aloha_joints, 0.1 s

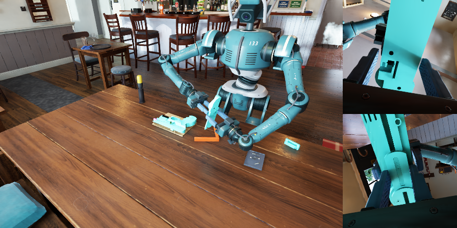R joints 61 50 -90 111 -43 7 109, 447 -12 928, 31 91 -27, -94 33 4, 31. L joints 58 25 -89 55 1 83 -117, 463 20 920, -31 -92 23, 94 -33 -4, 65. Torso joints 390. Base. Camera 1279 373 1443, -69 -52 -51, -59 80 -3
[1.016, 0.440, -1.559, 0.956, 0.020, 1.447, -2.044, 0.59, 1.068, 0.874, -1.566, 1.934, -0.757, 0.127, 1.894, 0.28, 0.390, 0.000, 0.000, 0.000]

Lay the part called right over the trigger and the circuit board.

[1.013, 0.443, -1.555, 0.922, 0.017, 1.483, -2.043, 0.59, 1.062, 0.874, -1.559, 1.935, -0.756, 0.128, 1.891, 0.01, 0.390, 0.000, 0.000, 0.000]
